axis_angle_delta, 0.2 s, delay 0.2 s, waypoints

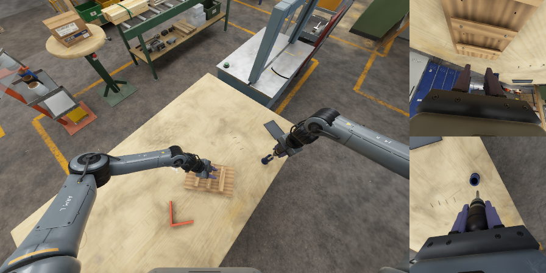R 461 -385 251, -1 1 -100, -91 -41 0, 35. L 371 -53 131, -12 -63 -77, 98 -18 0, 34. Base. Head 0 64. Camera 222 0 926, 44 0 -90, 0 -100 0

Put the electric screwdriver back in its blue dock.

right position: 1.8 -2.6 -0.6; rotation: -0.32 -0.40 0.86 0.8; gripper: 0.0
left position: 0.1 0.0 0.1; rotation: -0.74 -0.08 0.67 0.3
base: 0.0 0.0 0.0
head: 0.1 0.0
